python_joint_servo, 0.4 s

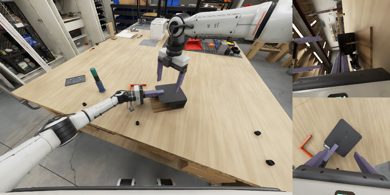R joints 112 17 -116 71 -64 80 96, 551 -114 172, 0 0 -100, -76 -65 0, 109. L joints 50 15 -67 51 -21 49 157, 577 -96 83, 17 -99 0, 1 0 -100, 2. Torso joints 306. Base. Head 0 48. Camera 149 0 513, 67 0 -74, 0 -100 0
right.servo_j([1.948, 0.302, -2.021, 1.237, -1.115, 1.398, 1.679])
right.gripper.move(0.109)
left.servo_j([0.870, 0.256, -1.177, 0.885, -0.374, 0.849, 2.743])
left.gripper.move(0.002)
torso.move(0.306)
base.move(0.000, 0.000, 0.000)
head.move(-0.002, 0.838)

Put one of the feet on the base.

left.servo_j([0.864, 0.265, -1.174, 0.905, -0.372, 0.833, 2.744])
left.gripper.move(0.017)
